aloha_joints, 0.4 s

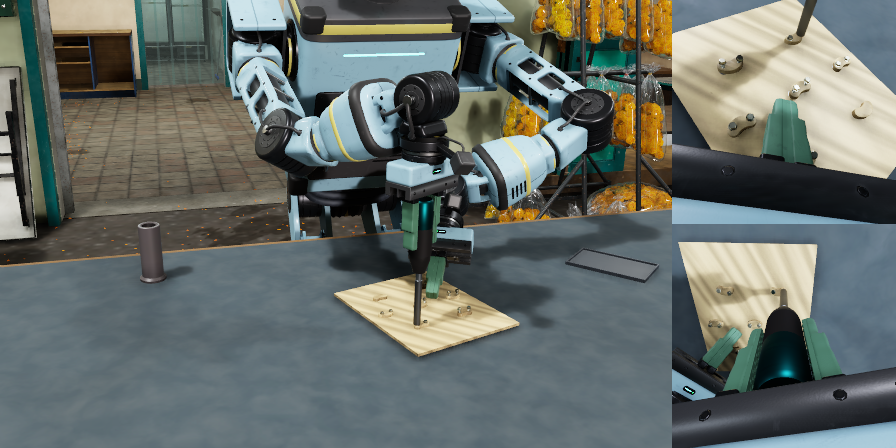R joints 89 0 -35 61 34 -115 4, 617 -85 157, 0 0 -100, 50 -86 0, 35. L joints 97 21 -112 105 0 -56 -85, 520 -21 22, 72 -41 -56, -50 -87 0, 0. Torso joints 412. Base. Camera 1534 -445 513, -92 23 -32, 24 97 0
[1.685, 0.370, -1.962, 1.839, 0.000, -0.984, -1.482, 0.00, 1.559, -0.007, -0.613, 1.073, 0.601, -2.015, 0.071, 0.32, 0.412, 0.000, 0.000, 0.000]

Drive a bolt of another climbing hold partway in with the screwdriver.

[1.683, 0.367, -1.967, 1.831, 0.015, -0.979, -1.485, 0.00, 1.658, 0.077, -0.787, 1.133, 0.855, -2.017, 0.211, 0.23, 0.411, 0.000, 0.000, 0.000]
